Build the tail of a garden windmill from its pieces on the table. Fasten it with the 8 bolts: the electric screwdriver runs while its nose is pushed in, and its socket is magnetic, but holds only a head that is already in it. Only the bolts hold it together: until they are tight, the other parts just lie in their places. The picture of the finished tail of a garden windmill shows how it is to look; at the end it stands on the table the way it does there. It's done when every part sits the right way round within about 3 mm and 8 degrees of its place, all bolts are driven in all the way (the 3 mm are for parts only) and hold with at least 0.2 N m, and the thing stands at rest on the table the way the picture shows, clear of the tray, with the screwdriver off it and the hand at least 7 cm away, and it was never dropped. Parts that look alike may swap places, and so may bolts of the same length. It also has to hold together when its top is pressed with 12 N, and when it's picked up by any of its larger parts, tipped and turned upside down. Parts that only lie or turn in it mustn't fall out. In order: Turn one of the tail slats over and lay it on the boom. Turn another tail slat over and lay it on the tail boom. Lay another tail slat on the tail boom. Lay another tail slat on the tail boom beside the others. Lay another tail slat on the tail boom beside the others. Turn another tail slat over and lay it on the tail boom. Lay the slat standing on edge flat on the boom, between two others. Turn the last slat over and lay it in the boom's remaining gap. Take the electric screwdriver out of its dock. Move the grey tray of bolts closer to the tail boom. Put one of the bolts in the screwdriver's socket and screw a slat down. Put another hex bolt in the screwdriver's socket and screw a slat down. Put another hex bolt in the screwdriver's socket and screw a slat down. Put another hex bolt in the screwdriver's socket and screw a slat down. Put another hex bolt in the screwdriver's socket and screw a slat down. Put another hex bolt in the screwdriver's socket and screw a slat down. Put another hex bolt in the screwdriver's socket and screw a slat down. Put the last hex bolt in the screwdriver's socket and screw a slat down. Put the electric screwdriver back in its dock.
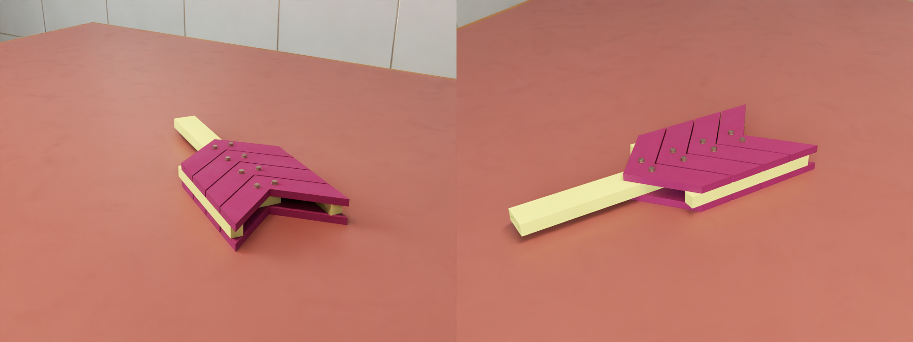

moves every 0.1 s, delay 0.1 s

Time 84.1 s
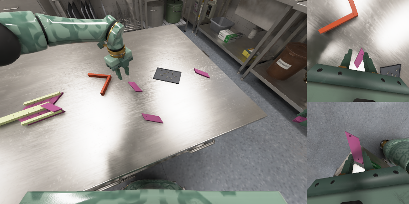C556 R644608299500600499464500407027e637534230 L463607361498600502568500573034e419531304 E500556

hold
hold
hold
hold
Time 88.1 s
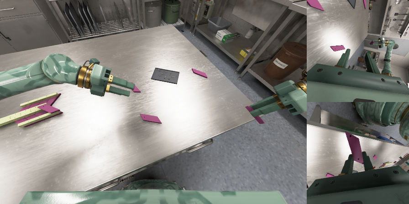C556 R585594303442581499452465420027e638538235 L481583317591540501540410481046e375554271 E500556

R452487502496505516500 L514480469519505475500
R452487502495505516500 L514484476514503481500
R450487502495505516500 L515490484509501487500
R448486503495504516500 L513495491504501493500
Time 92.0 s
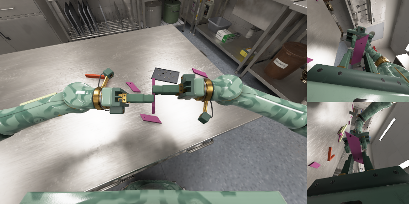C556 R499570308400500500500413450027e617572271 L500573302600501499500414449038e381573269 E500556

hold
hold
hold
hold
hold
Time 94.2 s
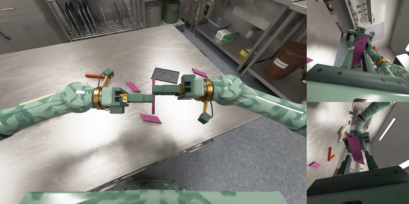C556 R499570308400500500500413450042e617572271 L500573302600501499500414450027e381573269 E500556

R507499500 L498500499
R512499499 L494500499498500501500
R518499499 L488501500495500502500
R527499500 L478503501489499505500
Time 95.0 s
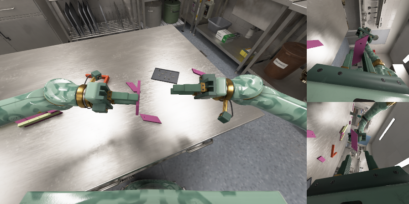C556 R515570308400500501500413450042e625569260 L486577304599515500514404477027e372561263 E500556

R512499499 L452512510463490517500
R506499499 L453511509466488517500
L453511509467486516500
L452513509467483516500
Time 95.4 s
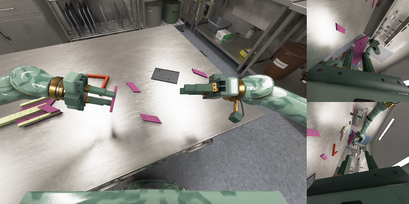C556 R522570308400500500500413450042e628566257 L465582308592539500536413533027e366548255 E500556

L451513509467481517500
L449513508468479518500
L449513508470477518500
L451513508472476517500
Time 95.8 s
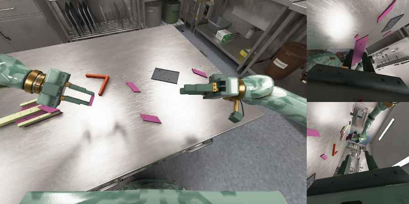C556 R522570308400500500500413450042e628566257 L443587312580560500537451579027e364543250 E500556

L453513507475475516500
L451513508476472517500
L449512509477470517500
L448511509479468518500
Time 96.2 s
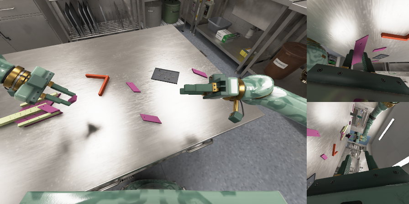C556 R522570308400500500500413450042e628566257 L422593315562579500507494600027e363541247 E500556

L449511508481467518500
L451510508484467517500
L451509508486467516500
L450509509489466517500
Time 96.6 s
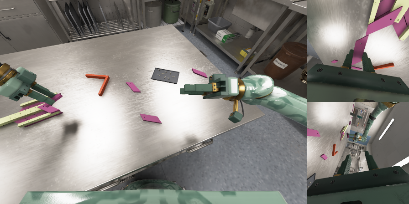C556 R522570308400500500500413450042e628566257 L399598319540592501457518588027e363540248 E500556

L448509509490464518500e502496507
Re499503499 L449510509493464517500
L451511508495466516500
L458514507497474513500
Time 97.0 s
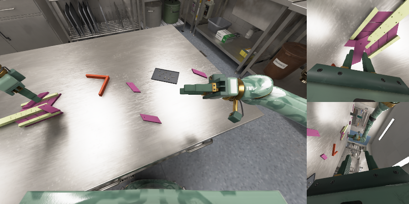C556 R522570309400500500500413450042e627567257 L377602323515599501414513550027e364540251 E500556

L466515506499482509500
R500499499 L476516504500490505500
L484515502500495503500
L491510502
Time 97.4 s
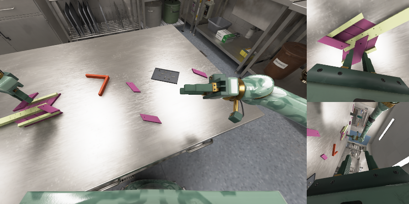C556 R522570308400500500500413450042e627567256 L362609325502600500403502522027e365542254 E500556

L494506501
hold
hold
hold
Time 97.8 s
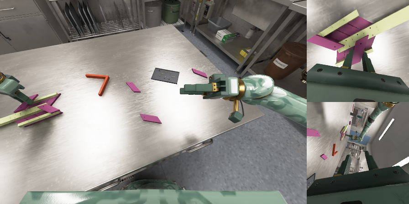C556 R522570308400500500500413450042e627567256 L359612326500600501402500521027e365543255 E500556

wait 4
L500500500
L500501500
L500502499
L500503499500501500500
L500504499
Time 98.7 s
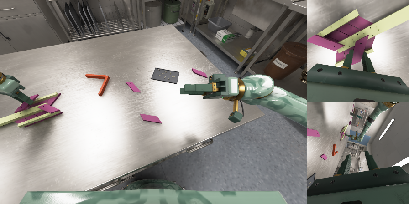C556 R522570308400500500500413450042e627567256 L359612326500600500402500521027e365543255 E500556

L500504499
L500503500
L500503500
L500504500
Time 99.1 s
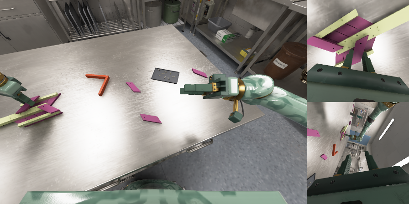C556 R522570308400500500500413450042e627567256 L359614326500600500402500522027e365543255 E500556

L500504500
hold
hold
L500500500
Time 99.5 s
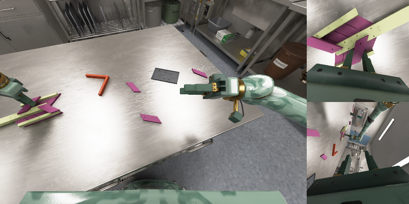C556 R522570308400500500500413450042e627567256 L359616326500600500402500522027e366544256 E500556

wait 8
L500500500500500500514
L501500500500500500507
hold
hold
hold
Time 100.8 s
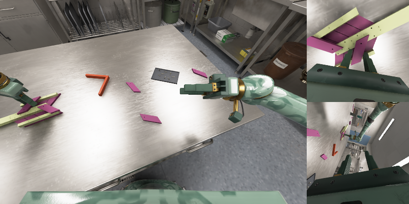C556 R522570308400500500500413450042e627567256 L359616326500600500402500522034e366544256 E500556

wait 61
L500498499
L499495499
L500491500
L503486500500501500500
L507483501500504500522
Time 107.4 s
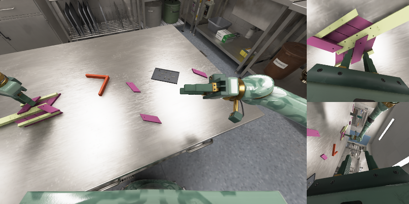C556 R522570308400500500500413450042e627567256 L359614326500600500402500522034e365543255 E500556

L516484504500510500500
L526487507500516500500
L535492510500520500500
L542497511500524500500
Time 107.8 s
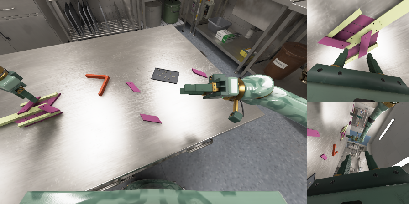C556 R522570308400500500500413450042e627567256 L366607328500600500407500536056e365542256 E500556

L544499512500526500500
L546499513500527500500
L545499513500527500500
L544500512499526500500
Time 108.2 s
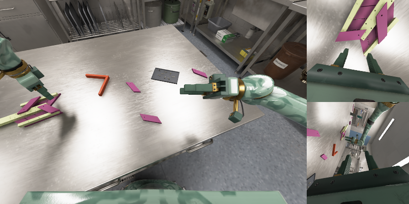C556 R522570308400500500500413450042e627567256 L385607333500600500427500569056e368542263 E500556

L545500512499526500500
L547501513500527500500e516498526
L545501512501527500500
L543499512500526500500
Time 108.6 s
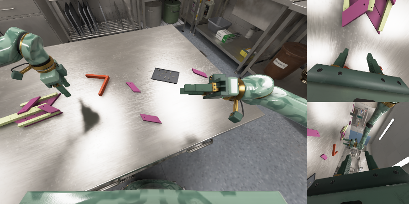C556 R522570308400500500500413450042e627567256 L405607339500600499461501592056e375542274 E500556

L545498513500527500500
L546499513500527500500
L545500512500526499500
L545500513500526499500
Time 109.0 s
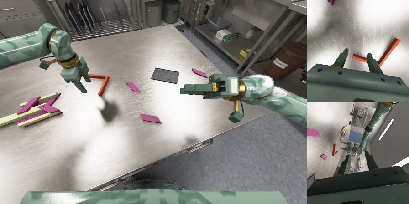C556 R521570308400500500500413450042e627567256 L425607344499600499502501600056e385542286 E500556

L545499513501526500500
L547499513501527500500
L545499512500526500500
L543500511500525500500
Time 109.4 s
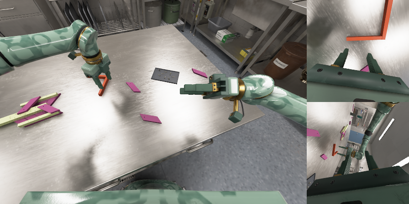C556 R521570308400500500500413450042e627567256 L446607350499600499542501591056e399542296 E500556

L544501511501525500500
L542502511501523499500
L535503509500518499500
L525504506500512500500
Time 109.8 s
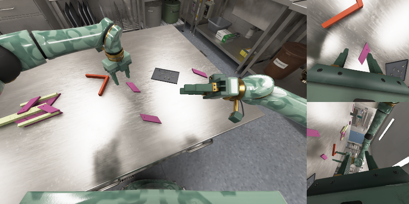C556 R521570308400500500500413450042e627567256 L465607355499600499573501568056e415541304 E500556

L515504503501506500500
L507504502
hold
L500500500500500500500
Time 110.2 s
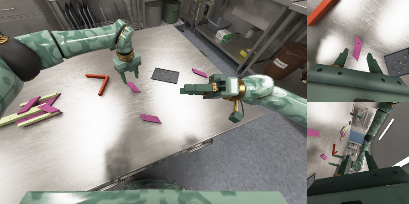C556 R522570308400500500500413450042e627567256 L473610357499600499580501560056e423543306 E500556

hold
hold
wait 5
L500501499500500500484
L500503498
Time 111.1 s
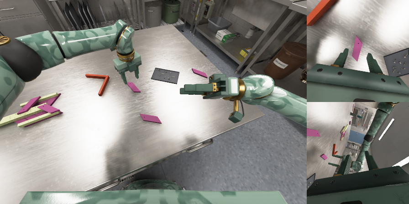C556 R522570308400500500500413450042e627567256 L473610357499600499580501560055e423543306 E500556

L501507497
L501511497
L501515496
L501517496
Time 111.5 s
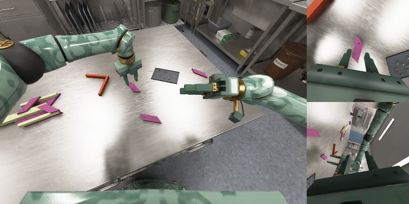C556 R522570308400500500500413450042e627567256 L473614356499600499580501560040e423545306 E500556

L501514497
L501510498
L500507499
L500504499
